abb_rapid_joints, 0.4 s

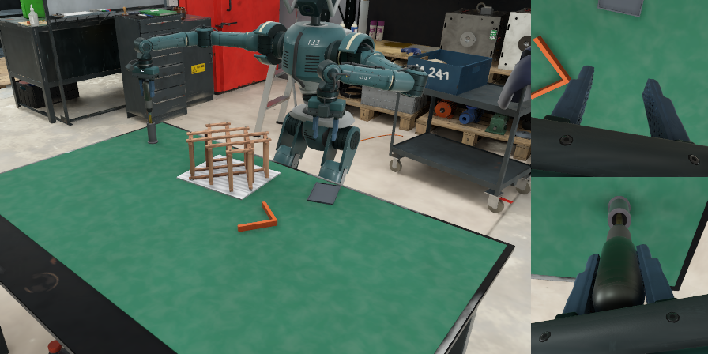R joints 93 75 -95 66 91 -89 -28, 440 -593 231, -1 -1 -100, 33 -94 0, 34. L joints 82 66 -73 104 89 -100 57, 440 339 272, 0 0 -100, -33 94 0, 50. Torso joints 427. Base. Camera 1646 1099 821, -69 -58 -44, -64 76 1
T_ROB_R: MoveAbsJ [93.0,75.2,-94.7,66.0,91.2,-89.1,-28.5], vmax, fine, tool0;
T_ROB_R: g_MoveTo 34.2;
T_ROB_L: MoveAbsJ [81.8,65.7,-72.8,103.8,89.1,-100.4,56.8], vmax, fine, tool0;
T_ROB_L: g_MoveTo 49.9;
Set_torso [426.6];
Set_base [0.0,0.0,0.0];

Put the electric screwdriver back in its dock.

T_ROB_R: MoveAbsJ [90.0,75.1,-95.0,65.6,92.2,-85.9,-28.8], vmax, fine, tool0;
T_ROB_R: g_MoveTo 0.4;
T_ROB_L: MoveAbsJ [81.8,65.8,-72.8,103.8,89.1,-100.4,56.8], vmax, fine, tool0;
Set_base [0.0,-0.2,0.0];
